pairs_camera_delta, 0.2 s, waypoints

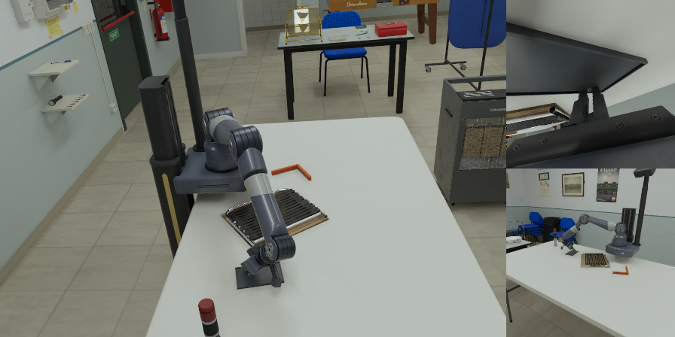R -19 316 1446, -43 42 80, -70 41 -59, 10. Base. Camera 986, -10 -87 -48

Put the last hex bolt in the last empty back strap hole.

position x=-1 y=-6 z=-6 rotation rx=-0.1 ry=+0.0 rz=+0.0 | base forward=+0 left=+0 turn_left=+0.0
